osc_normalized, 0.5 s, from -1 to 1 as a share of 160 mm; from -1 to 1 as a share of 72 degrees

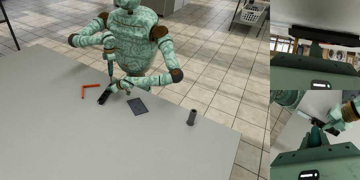R 366 20 184, -1 1 -100, 57 82 0, 32. L 428 37 50, 5 -81 -58, 100 6 0, 0. Base. Camera 1184 724 866, -66 -41 -63, -54 84 3

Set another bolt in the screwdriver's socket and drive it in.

[0.014, 0.018, 0.265, 0.000, 0.000, 0.000, 0.60, -0.002, 0.012, 0.018, 0.000, 0.000, 0.000, 0.99, 0.000, 0.000, 0.000]
